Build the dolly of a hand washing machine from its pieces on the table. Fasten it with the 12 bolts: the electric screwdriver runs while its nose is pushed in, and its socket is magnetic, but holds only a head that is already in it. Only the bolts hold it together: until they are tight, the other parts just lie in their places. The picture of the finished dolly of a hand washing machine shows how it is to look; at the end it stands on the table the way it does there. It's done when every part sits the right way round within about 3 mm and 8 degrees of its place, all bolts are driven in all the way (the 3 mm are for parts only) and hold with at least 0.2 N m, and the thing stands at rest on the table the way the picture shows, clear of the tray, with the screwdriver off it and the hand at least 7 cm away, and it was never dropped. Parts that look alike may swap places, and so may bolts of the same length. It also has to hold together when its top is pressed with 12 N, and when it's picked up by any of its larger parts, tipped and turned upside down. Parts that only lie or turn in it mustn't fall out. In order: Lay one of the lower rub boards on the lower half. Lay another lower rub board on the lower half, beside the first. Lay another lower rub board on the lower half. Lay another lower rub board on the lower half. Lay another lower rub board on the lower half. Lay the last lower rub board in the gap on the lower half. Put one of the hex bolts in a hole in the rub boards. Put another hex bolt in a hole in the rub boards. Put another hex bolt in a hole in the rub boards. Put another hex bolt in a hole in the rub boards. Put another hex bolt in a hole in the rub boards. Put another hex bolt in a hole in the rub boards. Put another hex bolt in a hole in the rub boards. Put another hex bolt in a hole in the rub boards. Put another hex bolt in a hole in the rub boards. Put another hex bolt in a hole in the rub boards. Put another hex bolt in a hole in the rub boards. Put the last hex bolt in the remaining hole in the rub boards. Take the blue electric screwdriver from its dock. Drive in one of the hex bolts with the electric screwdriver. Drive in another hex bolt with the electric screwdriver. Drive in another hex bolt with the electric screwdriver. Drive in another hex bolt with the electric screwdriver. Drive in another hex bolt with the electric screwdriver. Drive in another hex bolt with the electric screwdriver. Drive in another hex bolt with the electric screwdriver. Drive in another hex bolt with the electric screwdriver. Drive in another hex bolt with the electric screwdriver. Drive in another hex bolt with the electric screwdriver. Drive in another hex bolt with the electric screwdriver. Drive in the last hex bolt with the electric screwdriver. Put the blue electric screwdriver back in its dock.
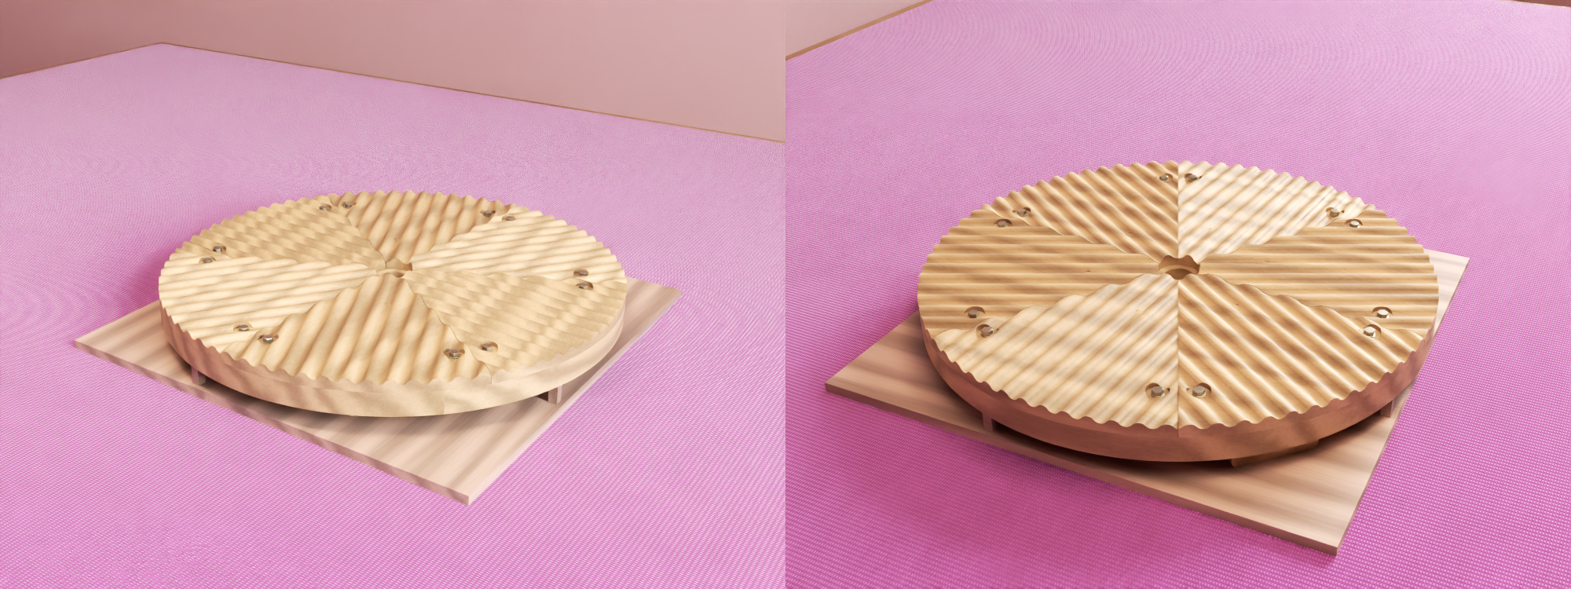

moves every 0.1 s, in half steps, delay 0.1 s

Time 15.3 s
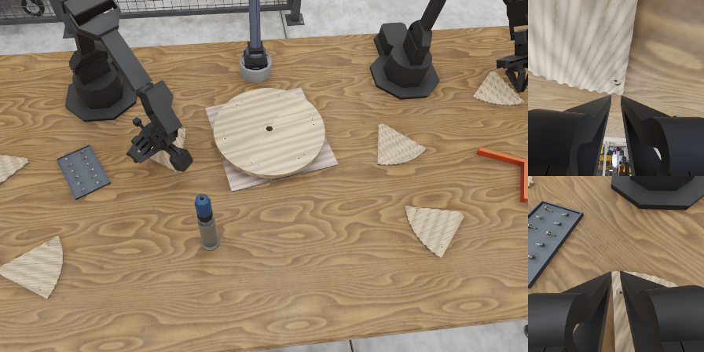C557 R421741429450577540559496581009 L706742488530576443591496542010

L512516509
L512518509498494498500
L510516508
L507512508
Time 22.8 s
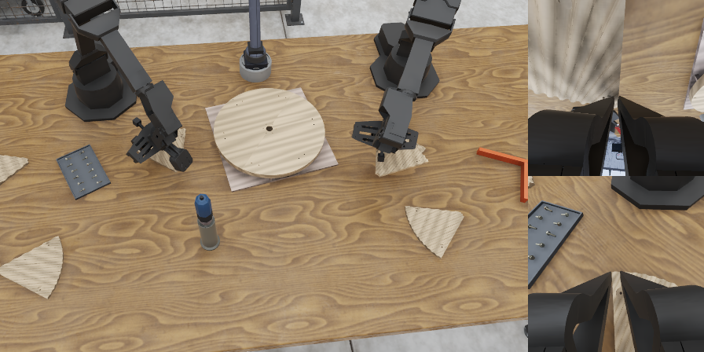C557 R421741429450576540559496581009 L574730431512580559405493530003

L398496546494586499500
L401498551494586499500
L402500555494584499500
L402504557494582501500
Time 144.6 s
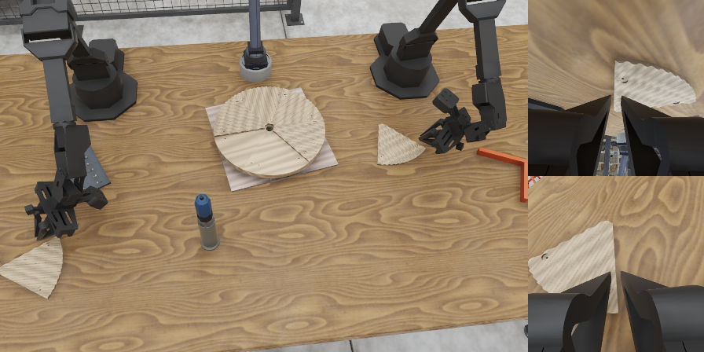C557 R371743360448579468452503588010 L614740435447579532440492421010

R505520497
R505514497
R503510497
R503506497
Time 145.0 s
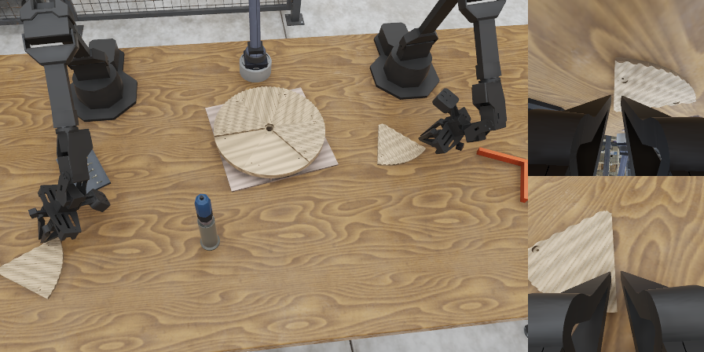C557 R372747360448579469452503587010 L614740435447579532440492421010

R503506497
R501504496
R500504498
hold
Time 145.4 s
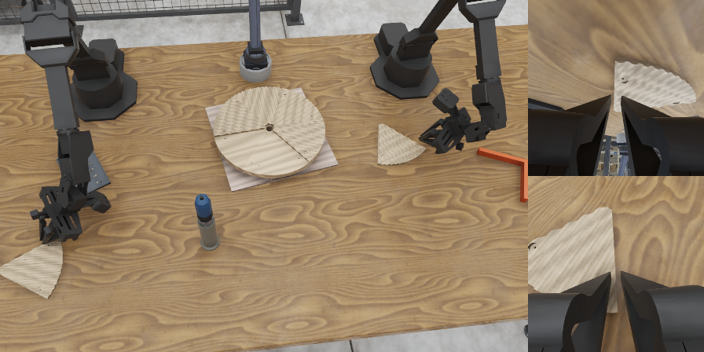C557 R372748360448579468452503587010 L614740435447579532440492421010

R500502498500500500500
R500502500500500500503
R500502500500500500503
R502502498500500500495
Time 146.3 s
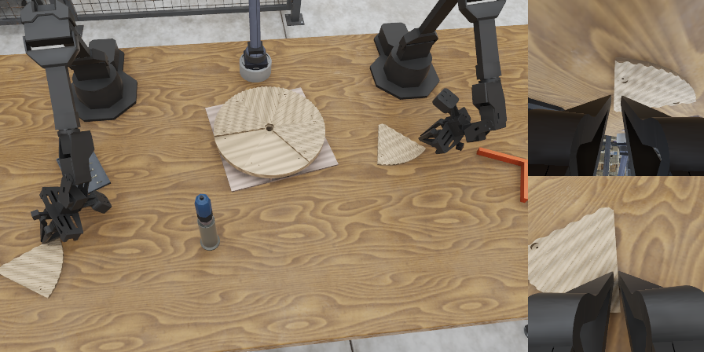C557 R372748359448579468451503587005 L614740435447579532440492421010

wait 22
R498496498
R498478491494500499500
R499462487492502500500
R499454494
R500446502494502501500
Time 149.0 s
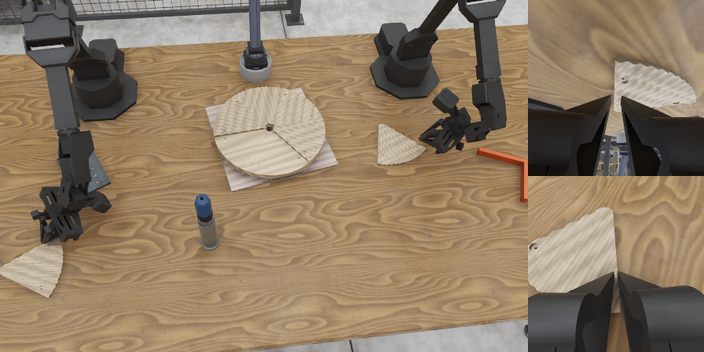C557 R372748359448579468451503587003 L614740435447579532440492421010

R501432513492506498500
R502426529494510499500
R504424550494518499500
R504426568496524499500
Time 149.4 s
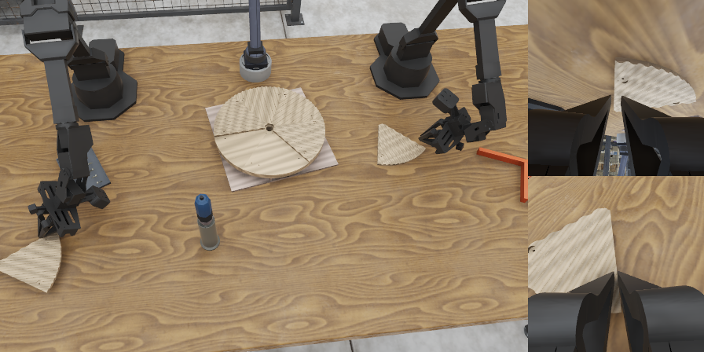C557 R372742363446579470454503589003 L614740435447579532440492421010

R507432583496534499500
R509438592496540499500
R514444597496546499500
R520448598498550500500
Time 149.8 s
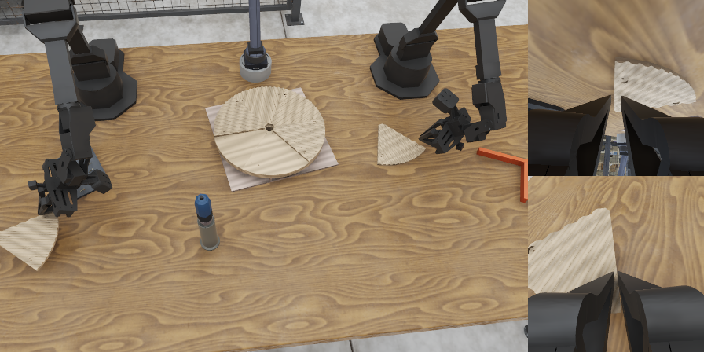C557 R372736374442579479469502595003 L614740435447579532440492421010

R530448598500554500500
R539448596500556498500
R550446590498558498500
R560450584498560498500
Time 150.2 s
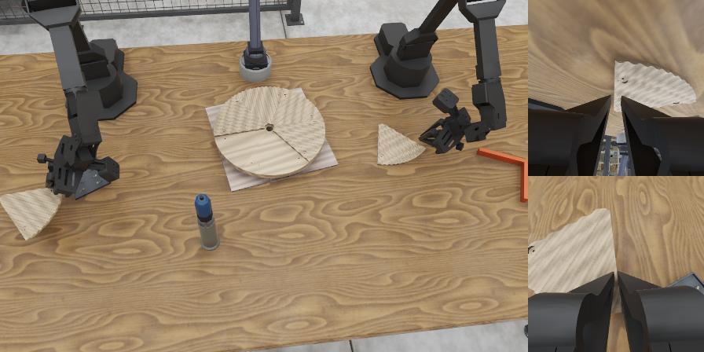C557 R377730392439579501501500600003 L614740435447579532440492421010

R567458580500562500500
R572464575502562500500
R581468570504560499500
R588472566504558499500
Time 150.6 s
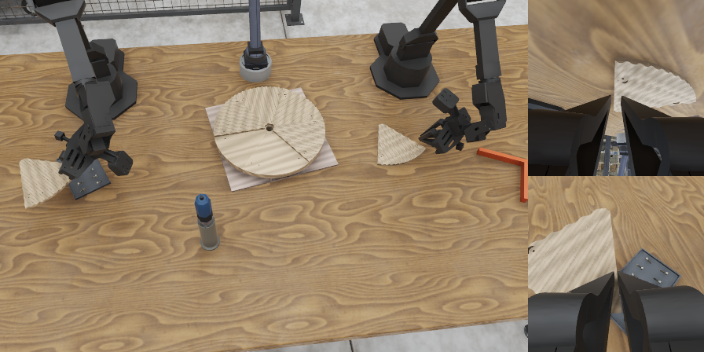C557 R387725406442578523536499593003 L614740435447579532440492421010

R594476559504556499500
R597480551504556499500
R601482546504554499500
R602482540504552499500
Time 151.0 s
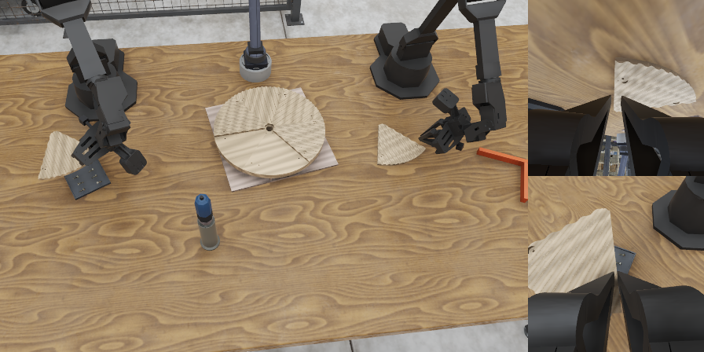C557 R401722416453577543564497577003 L614740435447579532440492421010

R605484535504550499500
R606484529504548499500
R608486523502546498500
R607486517502544498500
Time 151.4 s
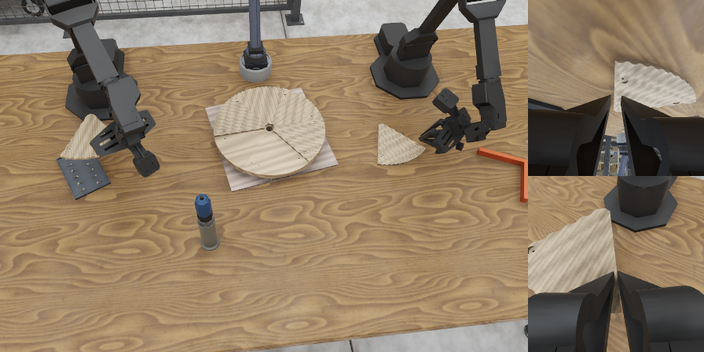C557 R415721421465576555581496558003 L614740435447579532440492421010

R608488513502542498500
R611488509502542498500
R611490505503540497500
R612492501501540496500
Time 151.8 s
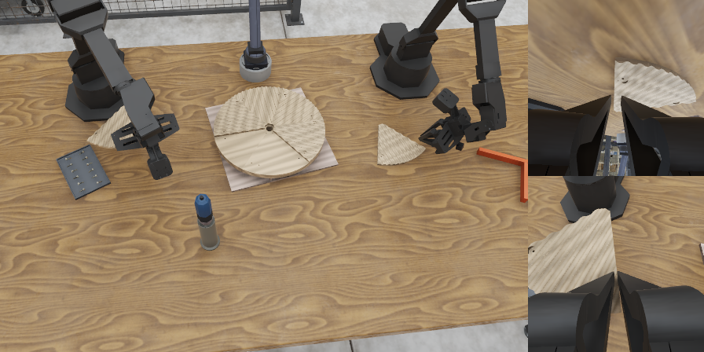C557 R431720424479575563593497535003 L614740435447579532440492421010

R613494497501538496500
R614496493501538496500
R615498490501536496500
R615498486501534496500
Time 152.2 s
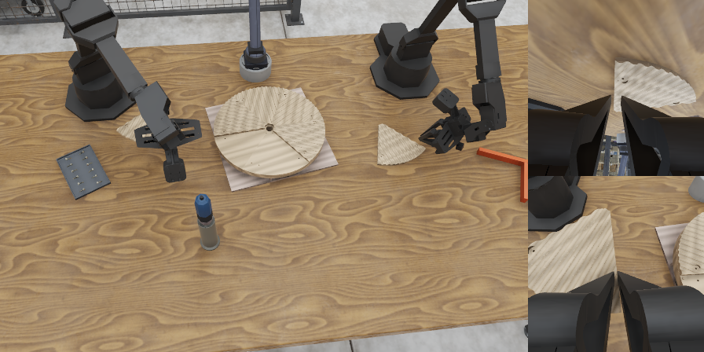C557 R450721424495573568599497511003 L614740435447579532440492421010

R614500483501534496500
R612500481501532496500
R609502478499532496500
R607504476499530496500
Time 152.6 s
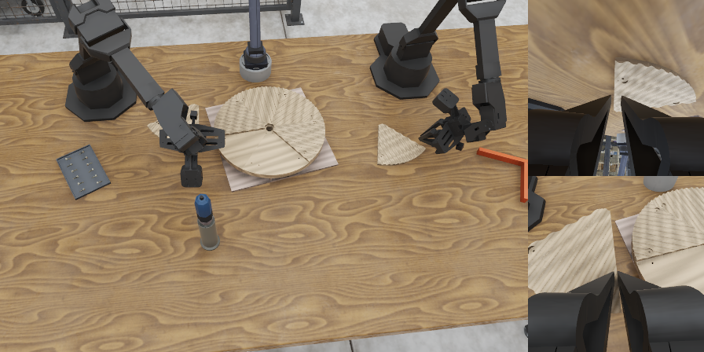C557 R467722422507572569600498492003 L614740435447579532440492421010

R606502473499528496500
R606502473501526496500
R602504471501524496500
R596506469501520496500
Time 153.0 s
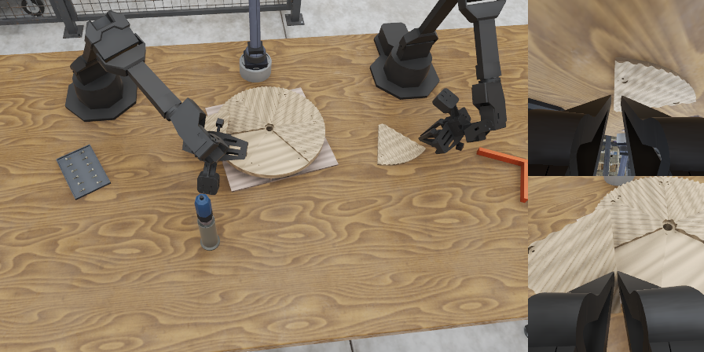C557 R483725418518572567597499476003 L614740435447579532440492421010

R584506471499518496500
R571502474499514496500
R553498481
R537494487499504496500
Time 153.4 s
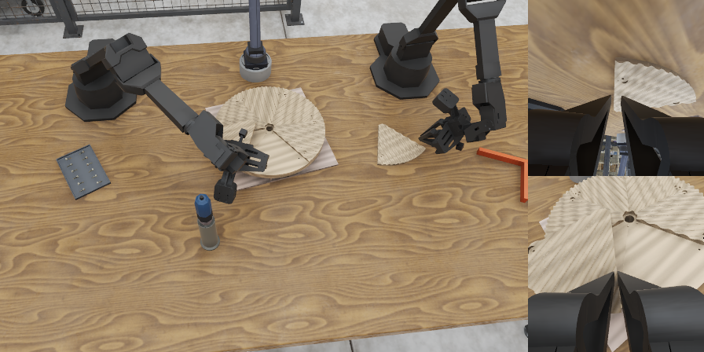C557 R496728414524571566594499466003 L614740435447579532440492421010

R522488494499502496500
R513484497
hold
hold
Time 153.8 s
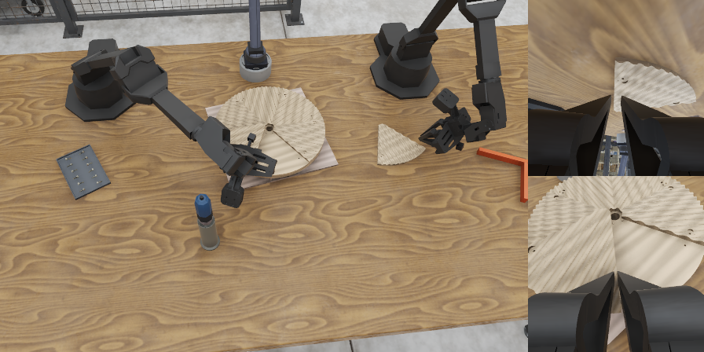C557 R499729413525571565594499465003 L614740435447579532440492421010

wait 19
R506472499497502495500
R506464499495504493500
R509468498495506493500
R509472498495508493500
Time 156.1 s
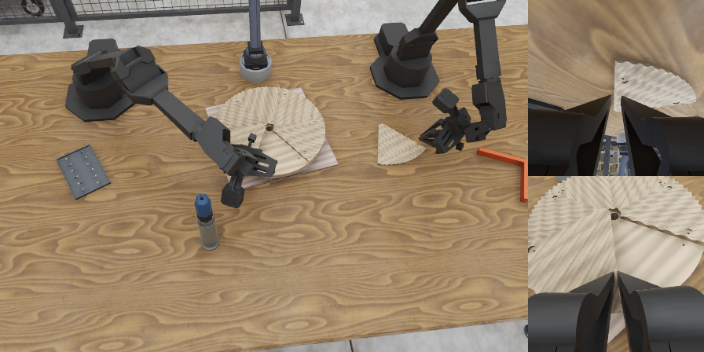C557 R499730413525571565593499464003 L614740435447579532440492421010

R509470498
R509468498
R509466498
R508462500494502491500
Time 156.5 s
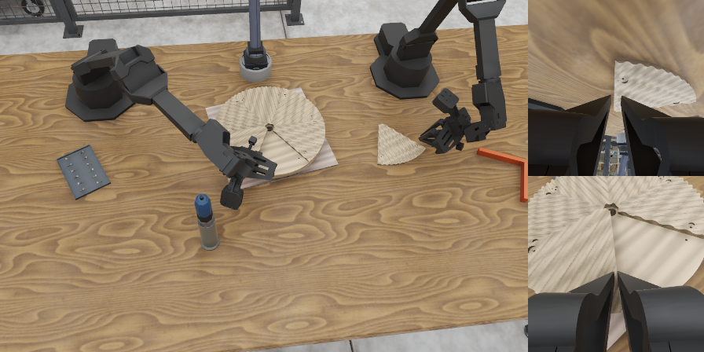C557 R499732413527571565592500461003 L614740435447579532440492421010

R506462501
R506464501
R506478501495500495500
R504492501498500498500
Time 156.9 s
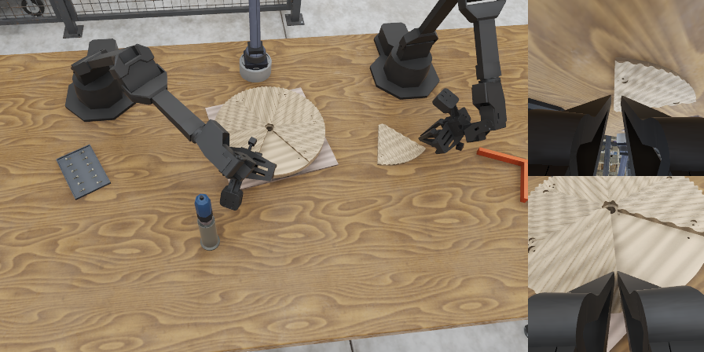C557 R499733413528571565592500461003 L614740435447579532440492421010

R504496501
R504498499
R504500499
hold
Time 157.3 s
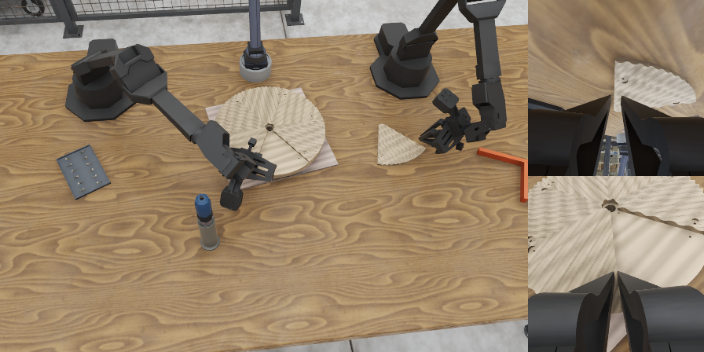C557 R499735413528571565592500461003 L614741435447579532440492421010

hold
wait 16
R504494499498500498514
R504494499498500498505
hold
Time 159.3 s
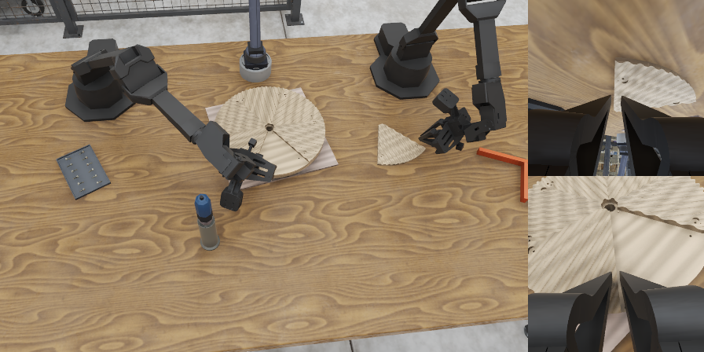C557 R500735413528571565592499460012 L614741435447579532440492421010

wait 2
R504478501497498497500
R504454499493498494500
R504436499493498492500
R506422501
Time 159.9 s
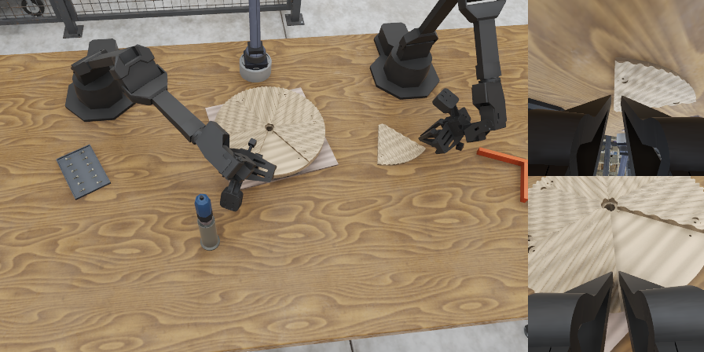C557 R499734413528571565592500461006 L614741435447579532440492421010

R504416499
R504416499
R504426499
hold
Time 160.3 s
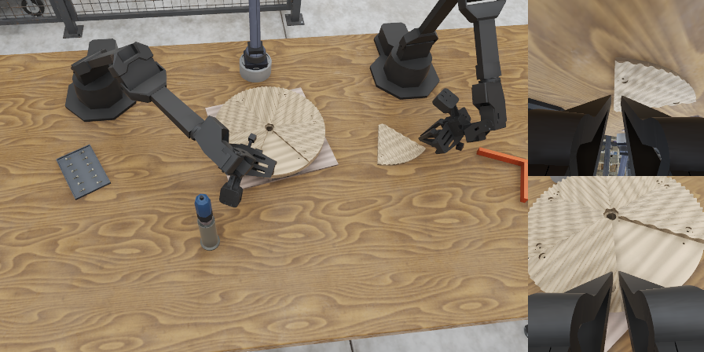C557 R499729413528571565592500461006 L614741435447579532440492421010

R506444499
hold
hold
hold
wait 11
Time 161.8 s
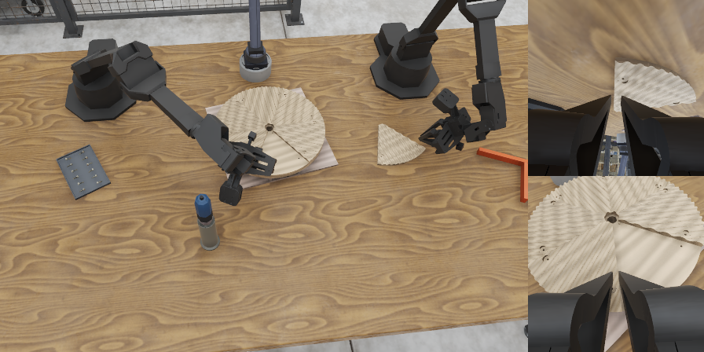C557 R499728413528571565592500461006 L614741435447579532440492421010

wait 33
L501496496
L498502498498498502500
L500510500
L499520504500498502500
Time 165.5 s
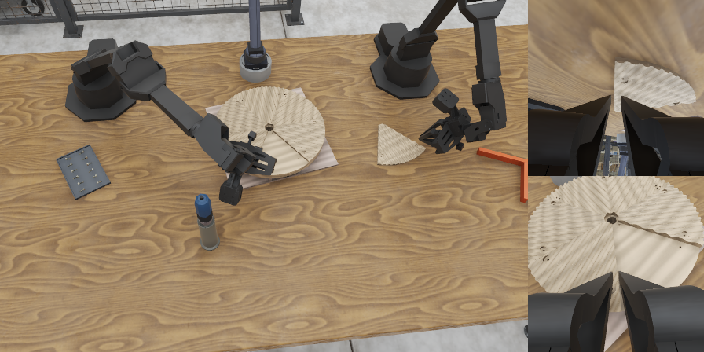C557 R499728413528571565592500461006 L614741435447579532440492420010

L501526506
L499526506
L499522504500498500500
L500518502
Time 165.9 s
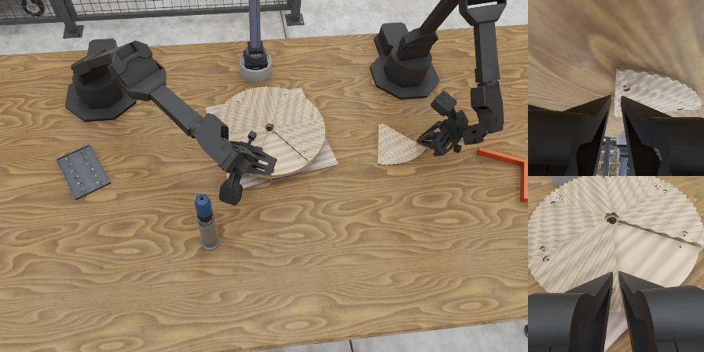C557 R499728413528571565592500461006 L614745436447578532440492420010

L500514500
L500510500
L500506500
L500504500
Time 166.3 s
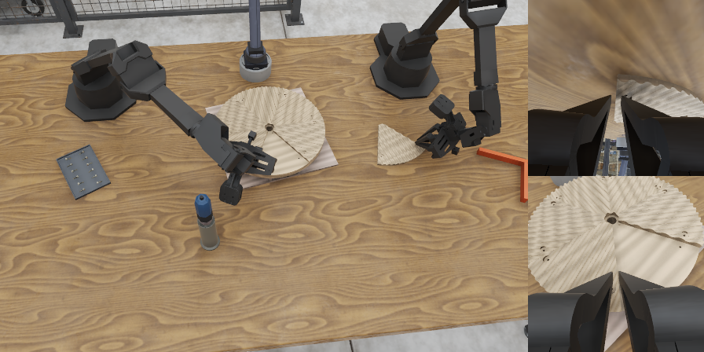C557 R499728413528571565592500461006 L614747436447578532441493420010

hold
hold
L500502498500498498497
hold
hold
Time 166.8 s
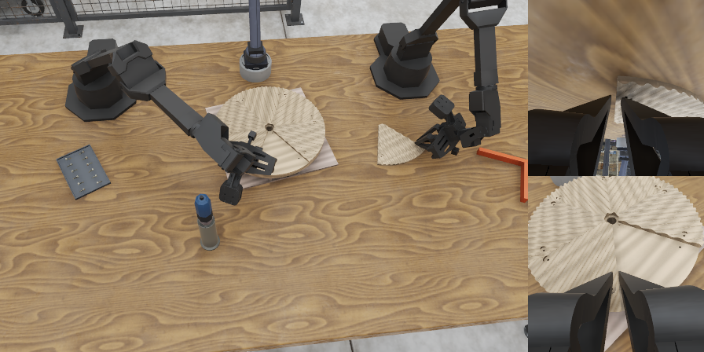C557 R499728413528571565592500461006 L613747436446578532441492420006

L502504500500500498500
L502504500500500498495
hold
hold
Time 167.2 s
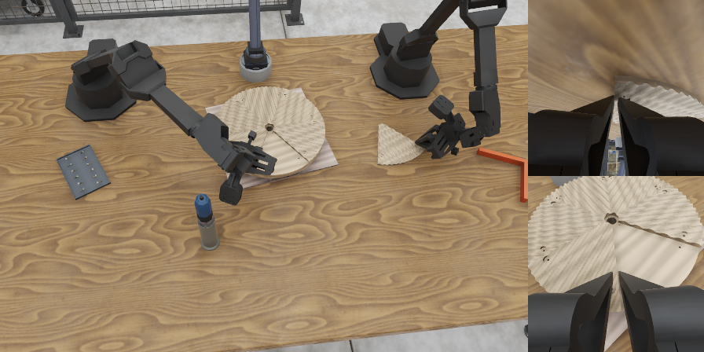C557 R499728413528571565592499461006 L613747436446578532441493419003

hold
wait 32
R502456500 L503498497498500498500
R493456503493502492500 L504488491494500499500
R477452512493502492528 L503476484
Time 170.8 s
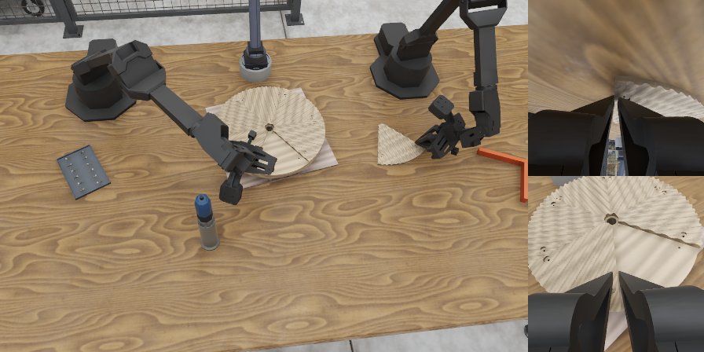C557 R499728414528571565592500461006 L613747436446578532441493419003

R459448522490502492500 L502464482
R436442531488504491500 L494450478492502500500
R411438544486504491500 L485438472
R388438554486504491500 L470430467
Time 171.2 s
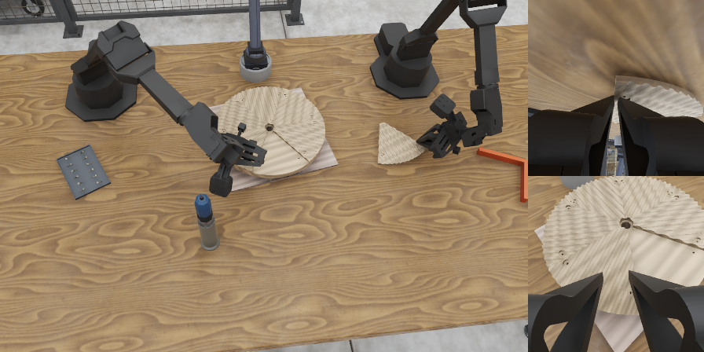C557 R490724419529572563592497461034 L613743435446578532441492419003

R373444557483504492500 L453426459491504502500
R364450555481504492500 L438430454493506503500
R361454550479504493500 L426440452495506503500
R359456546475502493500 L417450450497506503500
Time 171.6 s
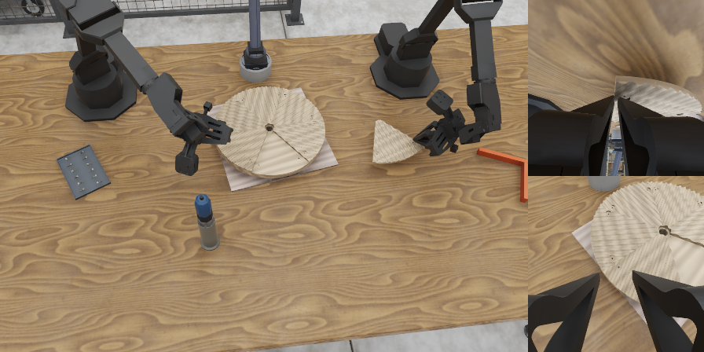C557 R472719427531575558591493460034 L606736431446577533440492420004

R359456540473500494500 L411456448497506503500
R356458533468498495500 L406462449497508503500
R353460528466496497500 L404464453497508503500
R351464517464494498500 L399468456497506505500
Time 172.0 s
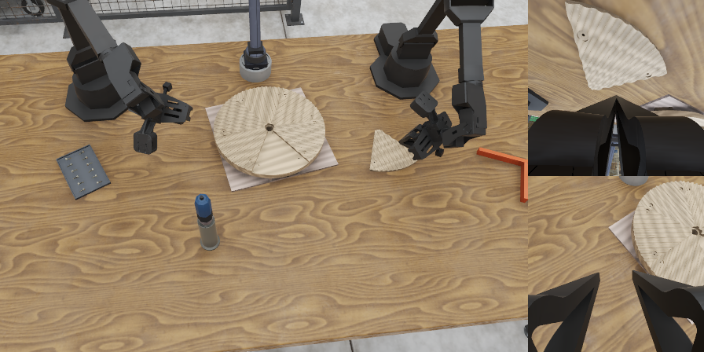C557 R446714434533582546592485463034 L590730423446577535437492423000

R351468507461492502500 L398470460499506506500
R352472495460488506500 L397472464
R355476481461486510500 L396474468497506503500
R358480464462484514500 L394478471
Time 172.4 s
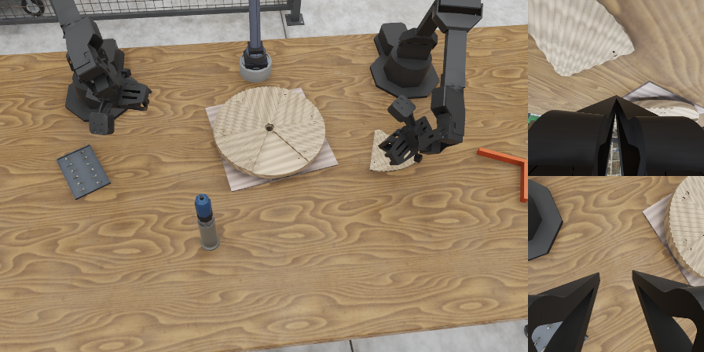C557 R423710433529591530594479473034 L575728418446576537436491424000

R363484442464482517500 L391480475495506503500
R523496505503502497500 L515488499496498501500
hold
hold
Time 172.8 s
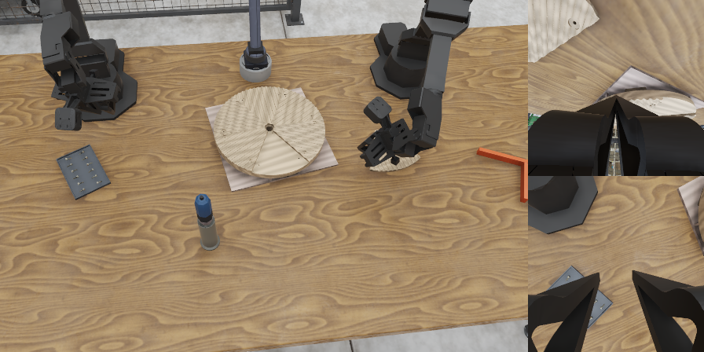C557 R416709431525593525595481475034 L568728418447575539433492426000

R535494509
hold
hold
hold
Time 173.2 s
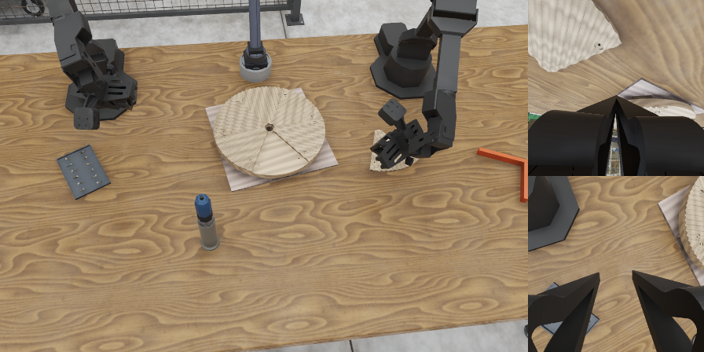C557 R420709433527592528595480475034 L573729417446575538436492424000

hold
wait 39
R502494492 L500474498491502502514
R494484478494500499500 L512462501489502502510
R482474461490498500500 L534452505487502501500
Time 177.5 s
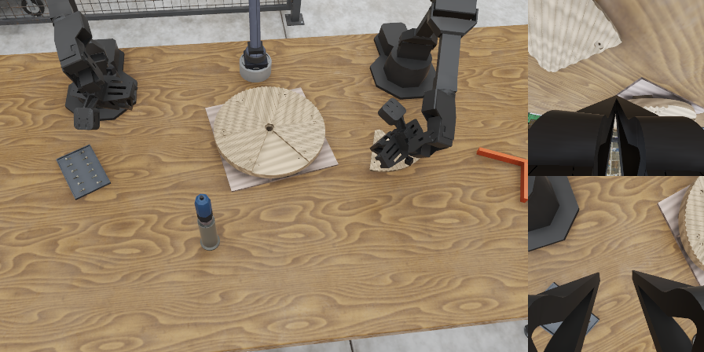C557 R420709432527592528595480475034 L573728417446575538436492424002

R456466438483492505500 L571458513488502499500
R429468420478490510500 L604478520488500499500
R404480404475486513500 L625502527490500498500
R389492399474486517500 L630522534491498496500
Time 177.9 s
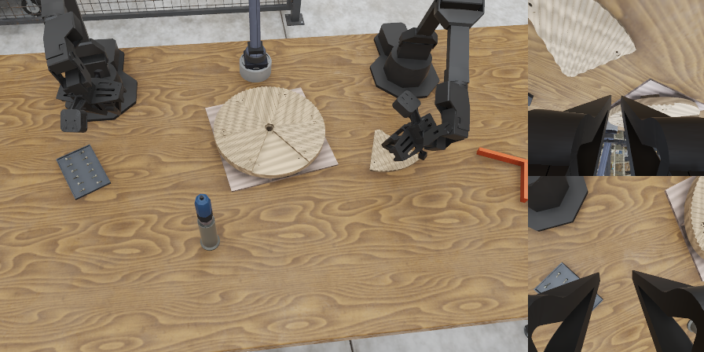C557 R411706421522595520597481483034 L586726420447577535434489426010

R381506403475486519500 L620542542495500495500
R385516416479488520500 L605554547497500495500
R406524441485490515500 L579550541498500498500
R430524463491494512500 L555536530
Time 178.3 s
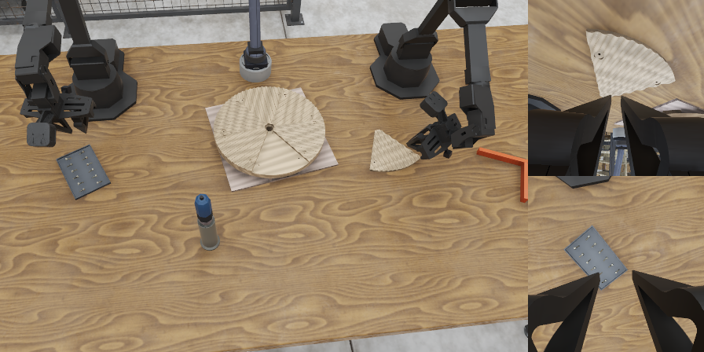C557 R393709409512599512599489492034 L604735427448578535434489426010

R459516479 L531520517
hold
R493502494
hold
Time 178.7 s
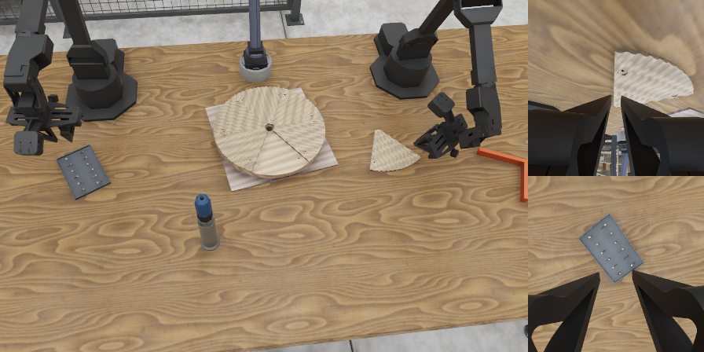C557 R388711407509599510599492494034 L608738429448578534434489425010

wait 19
L500500500
L502504500
L502512500500500500500
L502522500502500498500
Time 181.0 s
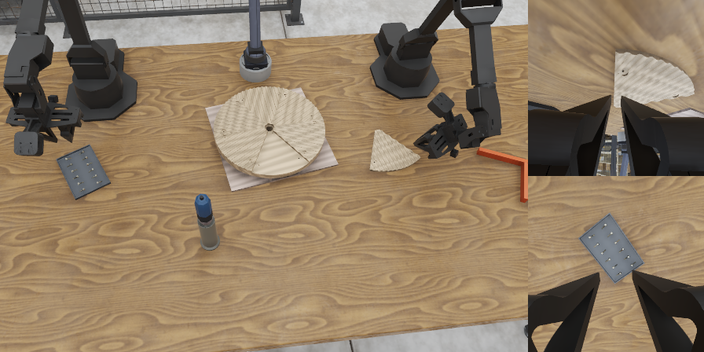C557 R388711407509599510599492494034 L608738429448579534434489425010

L502530502
L502534502502500498500
L500532502502500498500
L500526502
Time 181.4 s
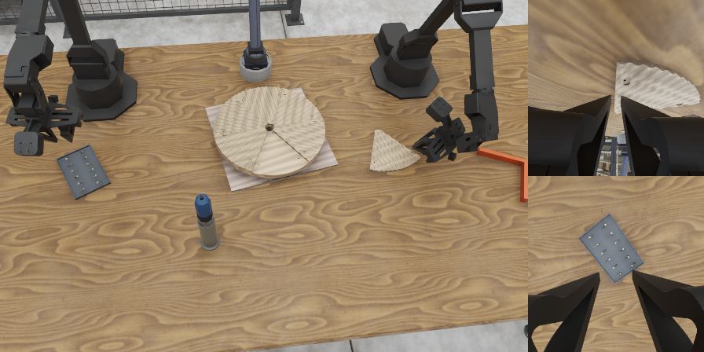C557 R388711407509599510599492494034 L608743429449578536434491425010

L500520502
L500516500
L500512500
L502508500500500498500
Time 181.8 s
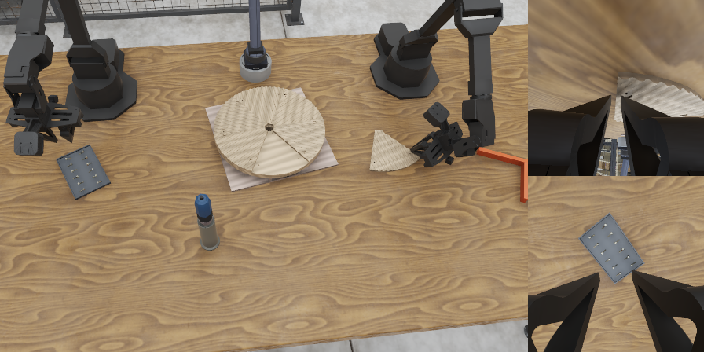C557 R388711407509599510599492494034 L608747430449578536434492425010

hold
hold
L502504502500500498503
hold
L500504500500500498496
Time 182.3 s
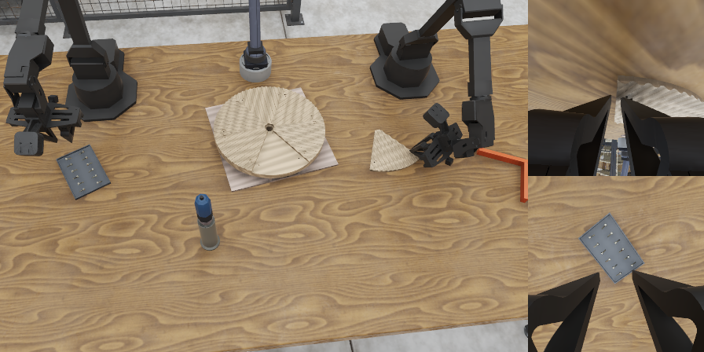C557 R388711407509599510599492494034 L609747430449578537434492425013

hold
hold
hold
L503504503500500498494
